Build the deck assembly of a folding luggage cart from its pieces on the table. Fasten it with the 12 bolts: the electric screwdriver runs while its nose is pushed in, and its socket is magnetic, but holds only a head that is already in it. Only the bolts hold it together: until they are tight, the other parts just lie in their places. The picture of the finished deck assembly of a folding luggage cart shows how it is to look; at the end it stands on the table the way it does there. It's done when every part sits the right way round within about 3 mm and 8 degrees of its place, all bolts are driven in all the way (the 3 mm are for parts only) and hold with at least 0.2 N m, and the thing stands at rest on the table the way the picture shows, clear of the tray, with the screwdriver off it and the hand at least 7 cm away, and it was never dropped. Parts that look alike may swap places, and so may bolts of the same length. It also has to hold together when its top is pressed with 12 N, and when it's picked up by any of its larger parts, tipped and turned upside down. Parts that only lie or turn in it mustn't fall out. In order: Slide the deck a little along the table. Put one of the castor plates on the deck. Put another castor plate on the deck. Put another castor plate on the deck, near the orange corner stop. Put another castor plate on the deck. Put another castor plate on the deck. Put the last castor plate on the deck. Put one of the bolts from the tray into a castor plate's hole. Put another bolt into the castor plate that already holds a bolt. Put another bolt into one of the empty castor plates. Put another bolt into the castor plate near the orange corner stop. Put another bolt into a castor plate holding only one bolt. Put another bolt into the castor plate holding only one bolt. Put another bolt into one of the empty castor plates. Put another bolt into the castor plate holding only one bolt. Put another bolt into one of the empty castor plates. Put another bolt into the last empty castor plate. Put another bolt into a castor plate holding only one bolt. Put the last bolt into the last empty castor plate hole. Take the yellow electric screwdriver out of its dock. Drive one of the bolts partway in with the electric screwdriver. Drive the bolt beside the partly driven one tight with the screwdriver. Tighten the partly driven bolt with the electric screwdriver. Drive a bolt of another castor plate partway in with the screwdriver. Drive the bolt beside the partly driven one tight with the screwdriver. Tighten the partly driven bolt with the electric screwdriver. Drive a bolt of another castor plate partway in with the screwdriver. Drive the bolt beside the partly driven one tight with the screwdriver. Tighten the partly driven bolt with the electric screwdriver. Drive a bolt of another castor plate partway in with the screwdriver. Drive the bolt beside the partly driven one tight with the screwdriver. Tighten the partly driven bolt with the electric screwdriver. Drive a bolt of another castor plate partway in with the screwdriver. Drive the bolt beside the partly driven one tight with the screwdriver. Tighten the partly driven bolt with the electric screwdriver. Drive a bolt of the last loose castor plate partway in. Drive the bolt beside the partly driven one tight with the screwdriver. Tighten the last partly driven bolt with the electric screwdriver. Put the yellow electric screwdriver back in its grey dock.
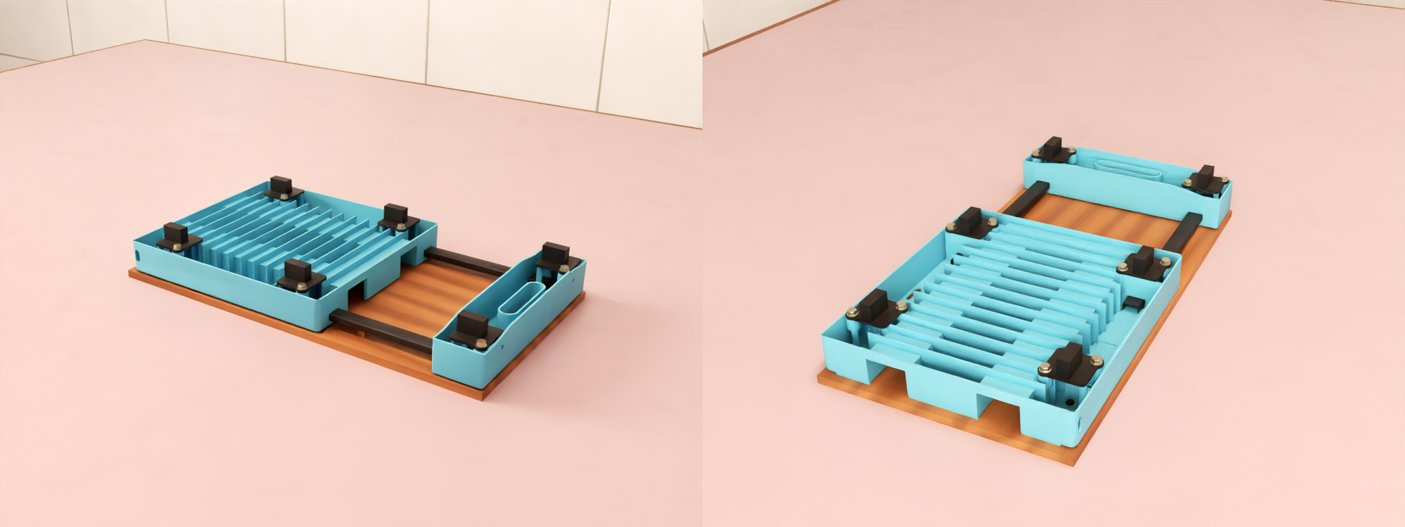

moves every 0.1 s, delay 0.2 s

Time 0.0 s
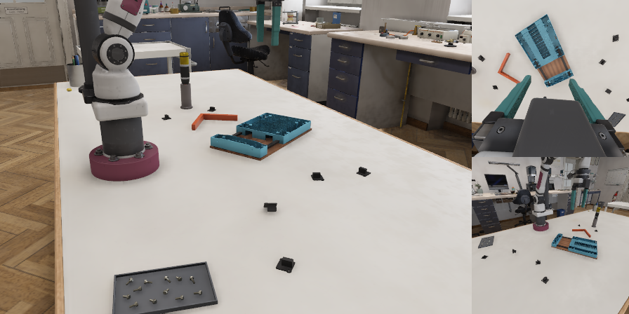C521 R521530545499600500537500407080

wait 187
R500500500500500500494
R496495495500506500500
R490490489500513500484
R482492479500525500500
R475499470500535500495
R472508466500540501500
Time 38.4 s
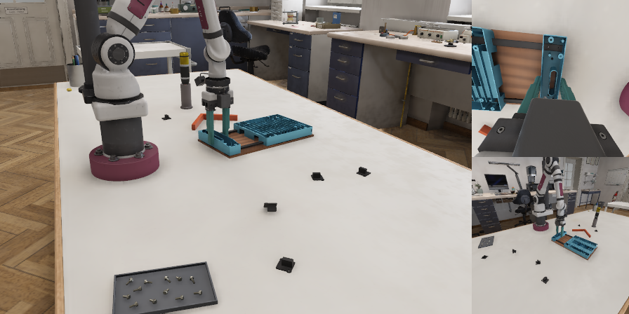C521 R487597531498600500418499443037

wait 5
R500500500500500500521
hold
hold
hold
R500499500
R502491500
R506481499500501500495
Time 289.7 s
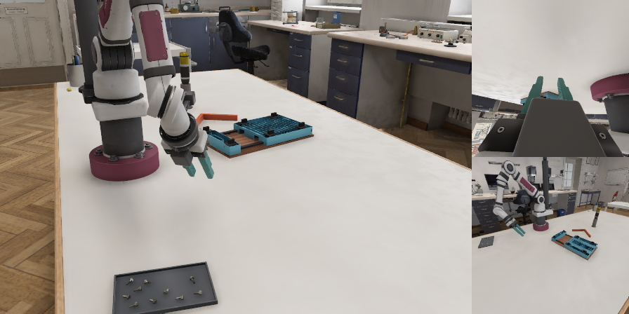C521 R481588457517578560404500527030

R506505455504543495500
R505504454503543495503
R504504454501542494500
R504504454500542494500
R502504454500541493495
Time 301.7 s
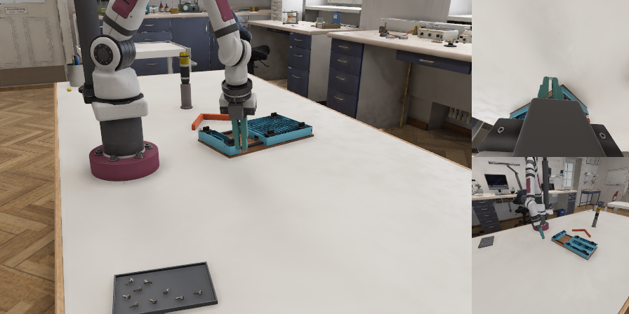C521 R502588497504597525401501513006

R468500533488461498500
R472502526491467497500
R479503517494475498500
R488502509497485499500
R495501504
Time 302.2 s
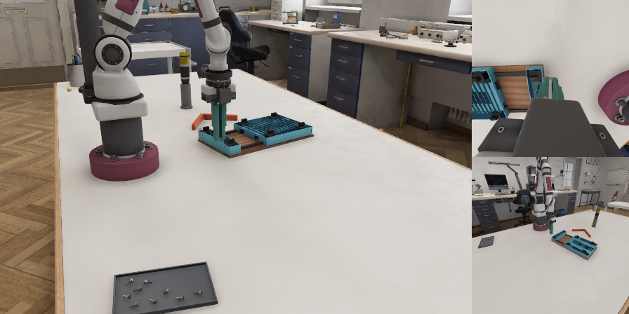C521 R487588513499600503413500450006

hold
hold
R499500500
hold
hold
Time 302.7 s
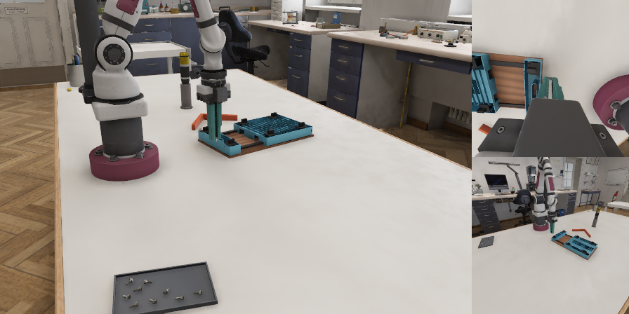C521 R485589515499600501418500443006

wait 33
R505501504
R512502508
R515502510
R514502510
R509502506
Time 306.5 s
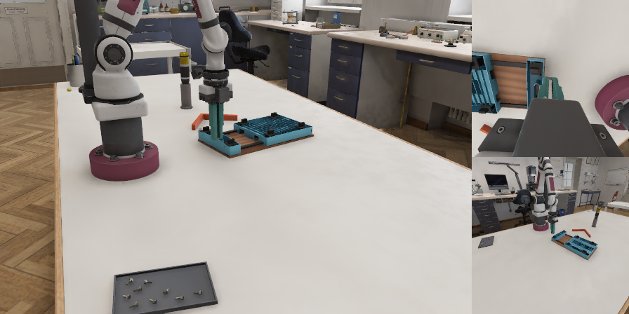C521 R487589516499600501418499443006

R504503502
hold
hold
hold
hold
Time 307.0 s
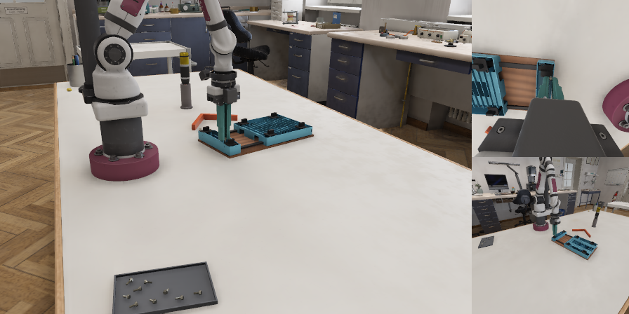C521 R491590519499600501418499443006

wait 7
R500501500
R500502500
R500502500
R500502500
R500502500
R500502500
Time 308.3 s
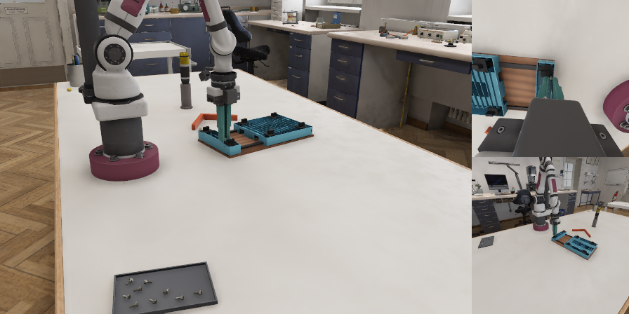C521 R491591519499600501418500443006

R500503500
R500503500
R500502500
R500502500
hold
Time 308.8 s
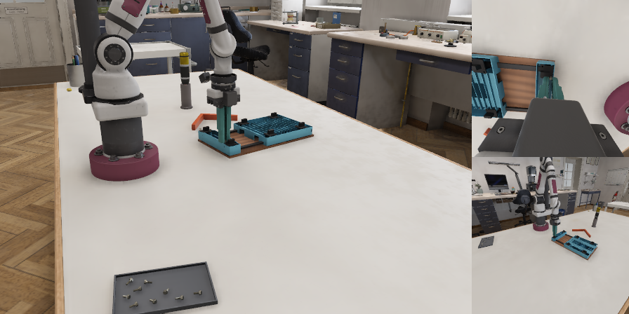C521 R491592519499600501418500443006

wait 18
R500501500
R500500500
R500500500500500500504
hold
hold
hold
hold
hold
hold
hold
R500497500
R500491500
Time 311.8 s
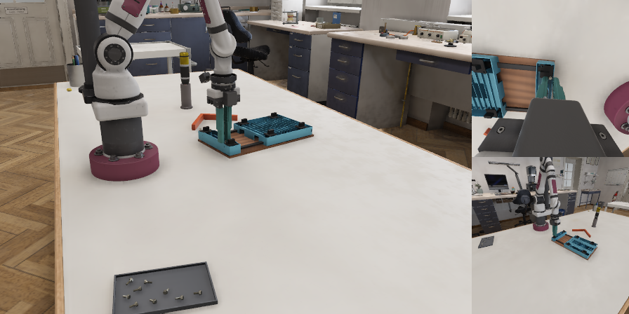C521 R491592519499600501418500443010

R499488495500501500500
R498489486500504500500
R497493473499509500504
R495497460499513500500
R494500451499516500500
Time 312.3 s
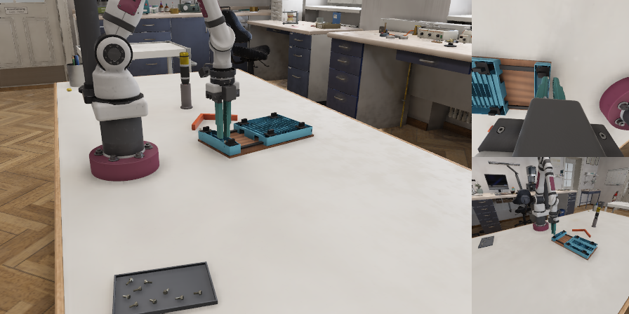C521 R491587515499600501416500446010

R493500446499517501500
R493500445499517501500
R492500446498516500500
R492500446498516500500
R492500445498516501503
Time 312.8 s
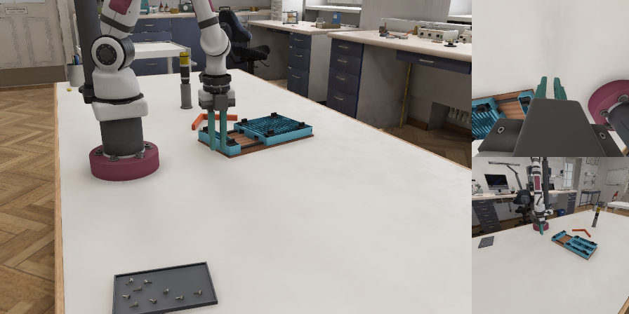C521 R488587489499600503404500472014

R492501445498515501500
R492501445497514501500
R492501446497513501496
R493501445498512501500
R493502445498511501497
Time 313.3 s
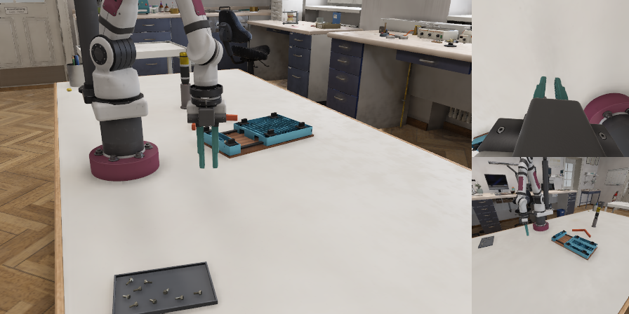C521 R484587462500600503400500499017

R493502445498510501500
R493503445498509500500
R493503445498508500500
R492503445498507501500
R492503446498506501500
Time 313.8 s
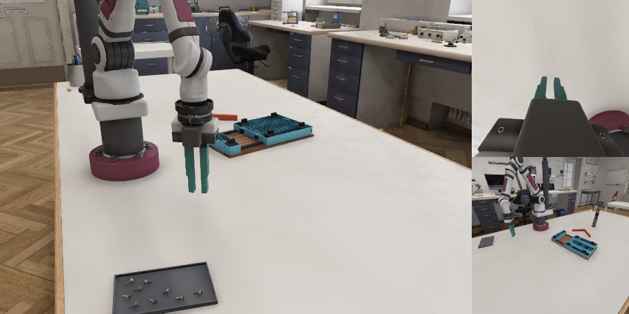C521 R480588434501600503401500517014

R492504446498505501500
R492505446498504501500
R492505445498504500500
R493504445498504500500
R493504445498504500500
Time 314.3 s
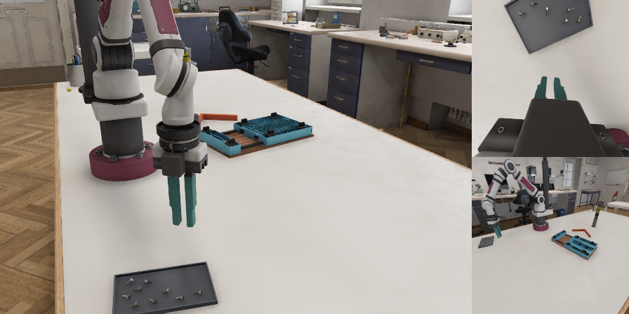C521 R476590406500600503403499526014

R493504445499503500500
R494504451499503500500
R496506463
R497507476498502500500
R499504489
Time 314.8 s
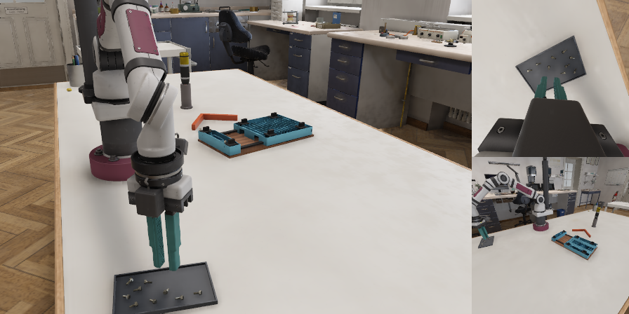C521 R473592380500600503405499532014

hold
R500500499
hold
hold
hold
hold
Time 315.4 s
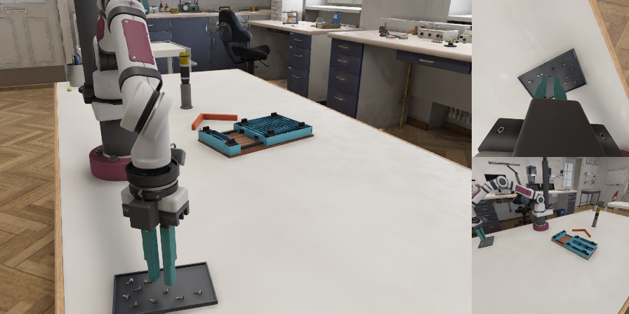C521 R472594375500600501406500533014

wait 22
R500501500
R501506503500499500500
R502512506
R503514506
R503513504
R501510502
R500507500
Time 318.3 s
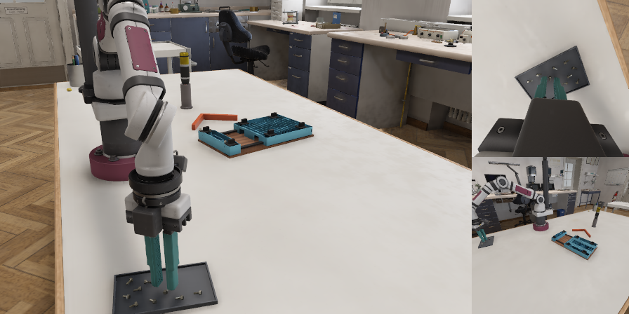C521 R473598377500600501405500532014

hold
hold
R500501500500499500497
hold
R500501500500500500500
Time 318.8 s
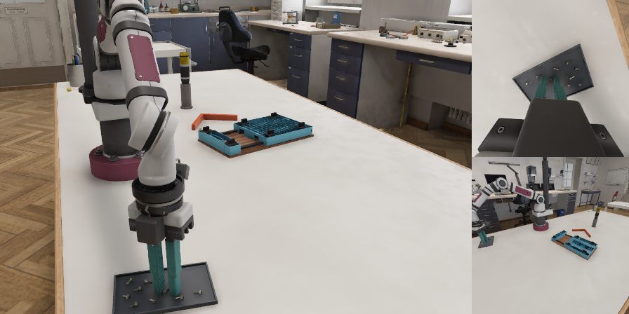C521 R473601378500600501405500532014

R500501500500500500497
hold
R500501500500500500497
hold
hold
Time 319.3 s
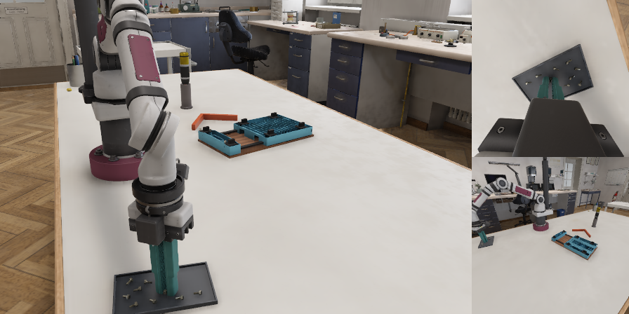C521 R473601378500600501405499532007

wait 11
R500498500
R500494500
R500492500500507500500
R500494500500516500500
R501497501500527500500
R501498502500536500500
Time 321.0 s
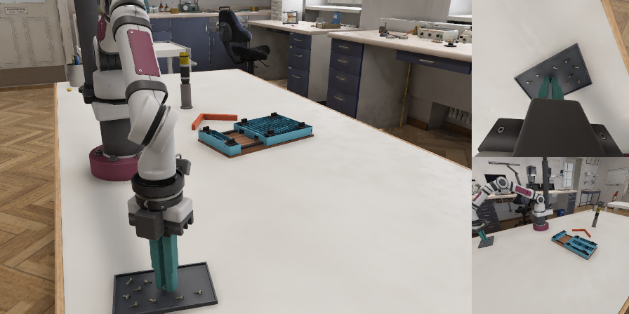C521 R473598378500600501408499538006

R501499502500541500500
R501500501500542500500
R501501501499540500500
R501501501499536500500
R500504501500526499500
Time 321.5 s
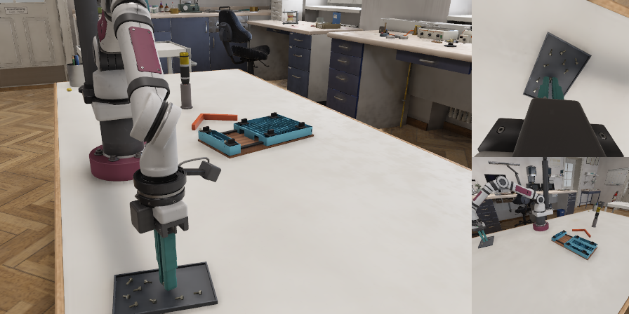C521 R474598378500600501451499587006

R500508500500513499500
R500508500500504500500
hold
hold
hold
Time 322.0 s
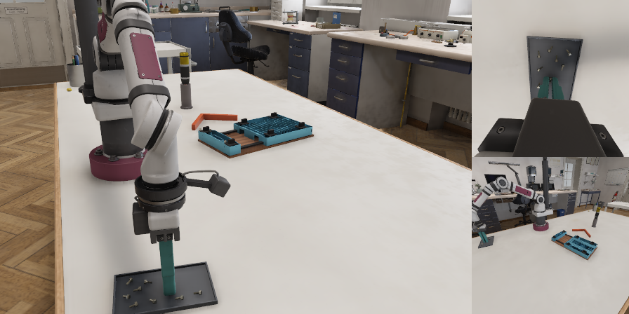C521 R474600378501600501481499598006

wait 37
R500500500500501500507
hold
R500500500500500500500
hold
hold
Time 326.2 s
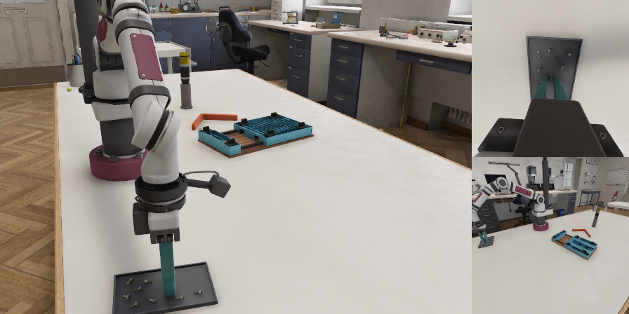C521 R474600379501600501481499598013

R500497500
R500493500500500499504
R500492500502500492500
R500493501504500484506
R500495501505500476500
R500497501506500470504
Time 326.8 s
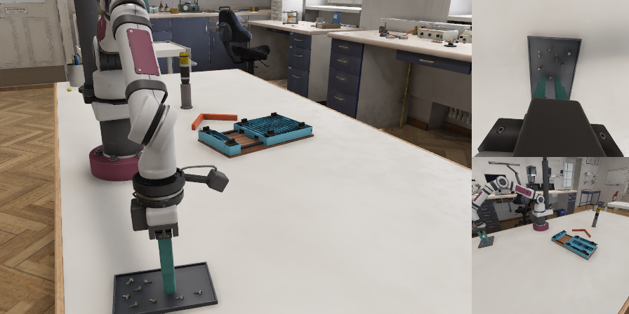C521 R474598379505600502481499598017

R499498500507500465500
R499497499507500463500
R498497499508500461500
R496497499508500460500
R497499499506500464500
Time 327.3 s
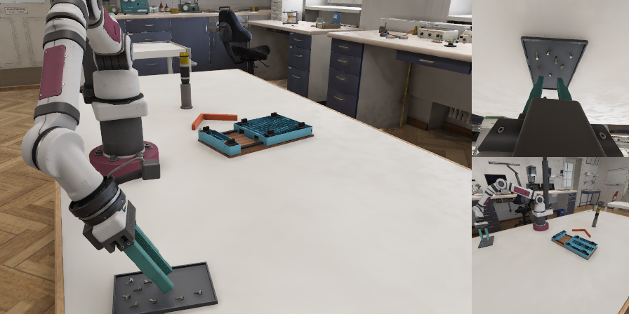C521 R474596379555583512481499598027

R499501499505501472504
R500501500503501483500
hold
R500501501500500498497
hold
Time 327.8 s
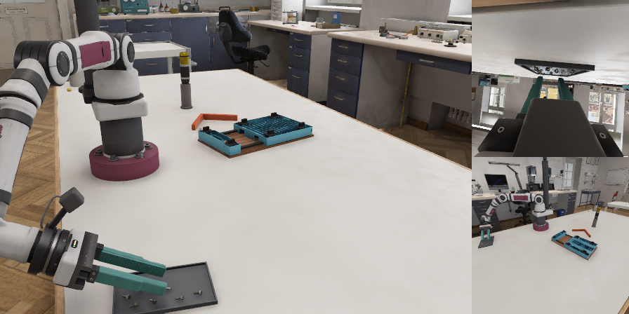C521 R473595378589541517481500598031

R500500500
hold
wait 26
R500501500500500500495
R503504500
R505507500501499500500
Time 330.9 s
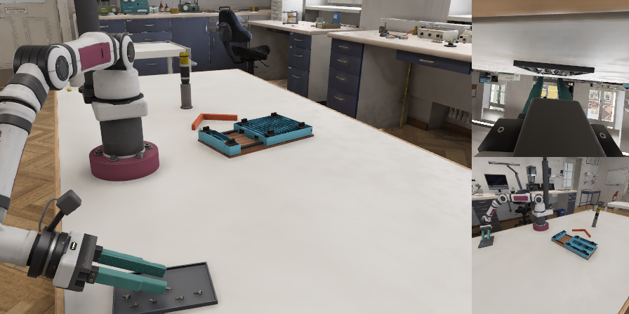C521 R473595378590540517481500598028

R504507500501499500495
R501506500500500500495
R500504500499500500495
hold
hold
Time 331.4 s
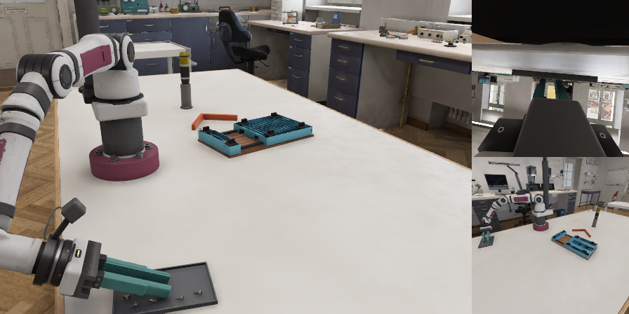C521 R474598378590539518480500598016

R500501501500500501495
hold
R500501500500500500497
hold
R500501500500500500497
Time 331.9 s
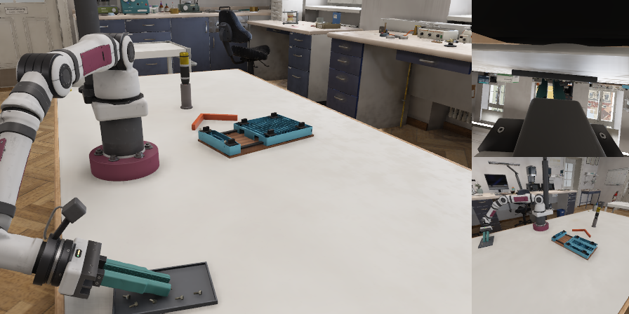C521 R474598378590540518480500598007

hold
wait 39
R500499500
R500495500
R502488501499500503500
R504481503498499509500
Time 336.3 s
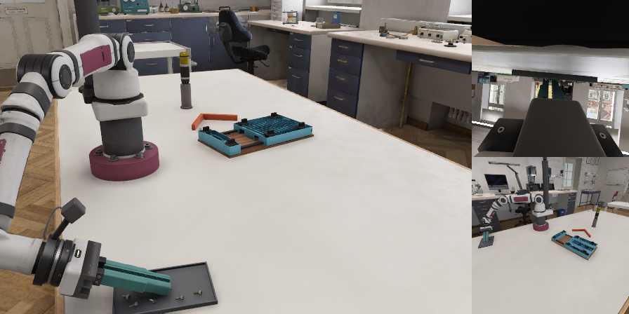C521 R474598378590539518480500598006

R513479508498496512500
R528485518498492511500
R540492526498489508500
R544495530498487506500
R544497533498487506500
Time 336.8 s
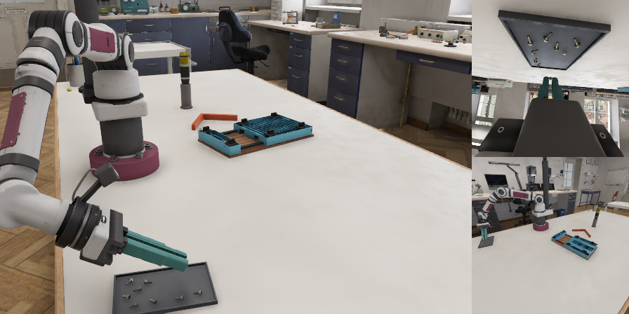C521 R483590384581553523473500596006

R542497536498487506500
R540497539497487506500
R539497540497487505500
R537496541497487505500
R534496543497487505500
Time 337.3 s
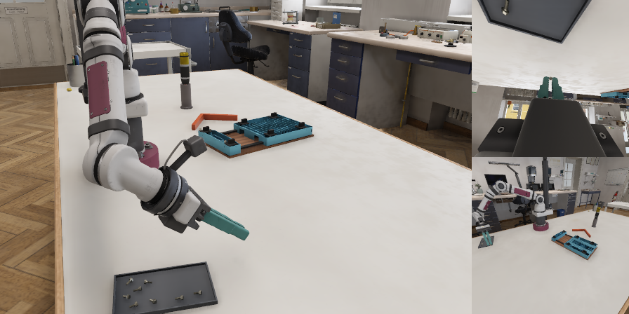C521 R505589402568564537452500588006

R532496544497486505500
R530496546497486505500
R528496547496486505500
R526495549496487505500
R522495550495487504500
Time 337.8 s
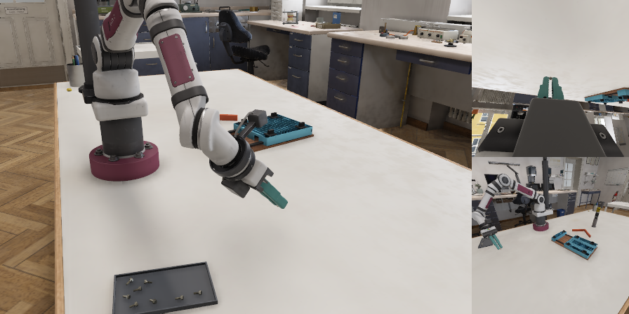C521 R522587425551572547433500574006

R517496551495486504500
R512496552495485504500
R509496554495485504500
R507497555494486504500
R506498555494486504500
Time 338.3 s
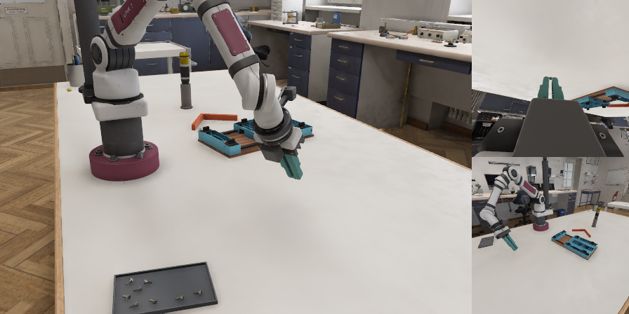C521 R531585451533581549417500555006

R504498554494485503500
R503498554494485503500
R502498554493486503500
R500498554493486502500
R499499553493485502500
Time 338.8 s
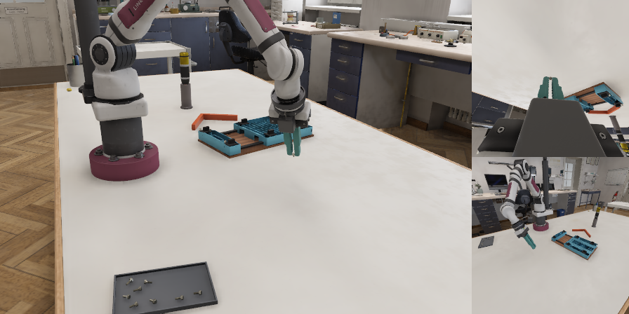C521 R533584480515588545405500532006

R498500553492485502500
R496500553492485501500
R492500553492485501500
R488501552492485500500
R483501551492485500500
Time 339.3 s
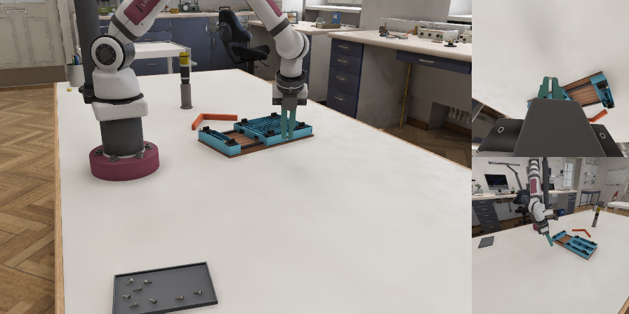C521 R532584504503594534400500509006

R478501550492485500500
R475500549492485499500
R472500547492485498500
R470500545492485498500
R469499543492484498500
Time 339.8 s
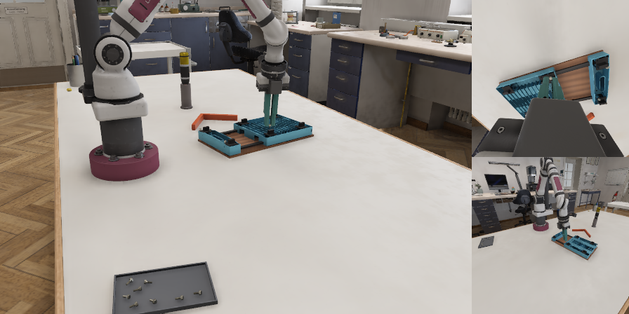C521 R522584533497599516402500480006

R466499541492484497500
R464500538492484497500
R462500536492484496500
R466504530493486497500
R477512519495491498500
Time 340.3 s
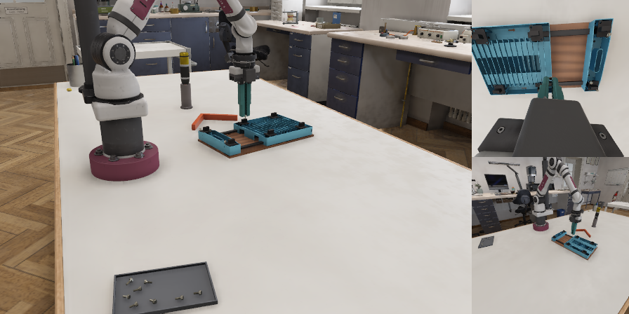C521 R504584554501600499412500453006

R488515509497496499500
R495509503
R498502501
hold
hold
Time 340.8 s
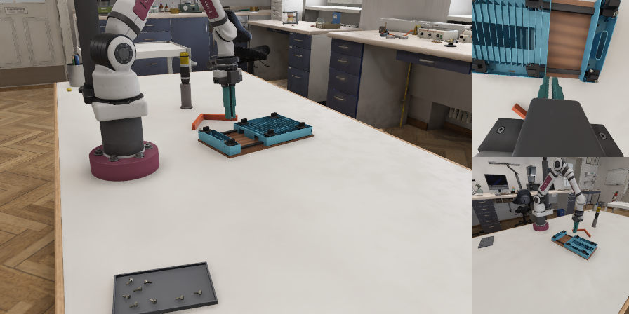C521 R495588561505600492417499444006

hold
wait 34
R503501502
R508501506
R512502509
R514502511
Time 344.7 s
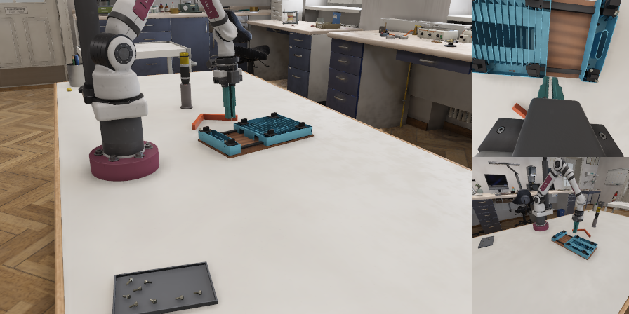C521 R496588561505600492417499444006

R512503509
R507503505
hold
R500501500
hold
